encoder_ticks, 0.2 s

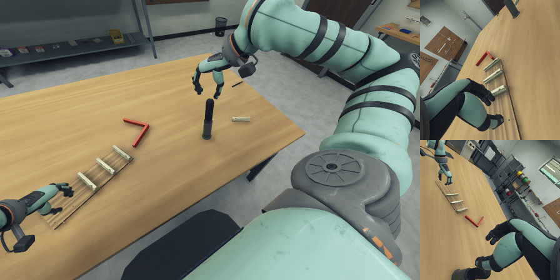R joints 56 93 -25 130 118 -78 44, 418 -240 320, 0 0 -100, 82 57 0, 36, tips 12 14 105, 18 63 106, 3 64 105. L joints 36 77 -47 126 64 -55 40, 433 246 81, 6 9 -99, -79 62 1, 29, tips 13 -19 104, 18 -60 105, 4 -60 105. Torso joints 228. Base. Head -33 48. Camera 131 -43 582, 45 -36 -82, -53 -84 8
2690,3105,1761,3522,3386,1157,2554,36,12,14,105,18,63,106,3,64,105,2454,2928,1512,3479,2772,1425,2498,29,13,-19,104,18,-60,105,4,-60,105,228,0,0,2048,1677,2594

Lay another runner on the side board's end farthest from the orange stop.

2665,3120,1765,3523,3370,1179,2551,36,12,14,105,18,62,106,3,64,105,2459,2935,1515,3483,2781,1423,2498,29,13,-18,104,18,-60,105,4,-60,105,228,0,0,2048,1677,2594
